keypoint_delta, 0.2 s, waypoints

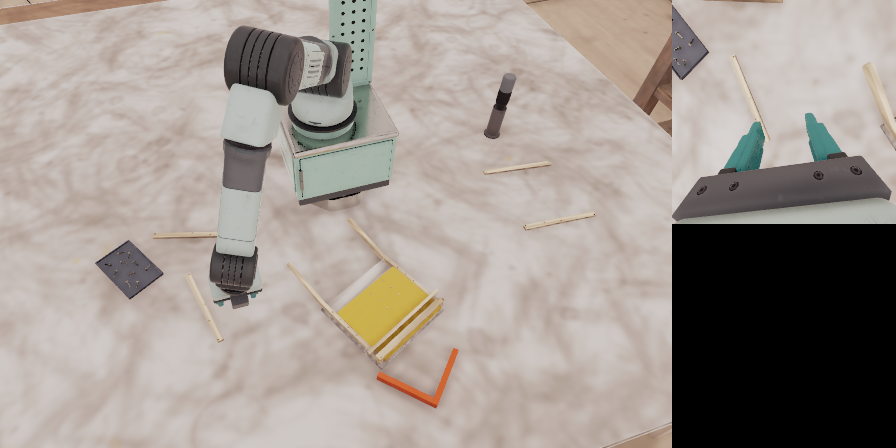R -210 907 531, -17 94 29, 94 7 33, 58. Camera 1010, 0 78 62, 100 0 0

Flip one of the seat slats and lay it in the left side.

R451499502502502492494495512
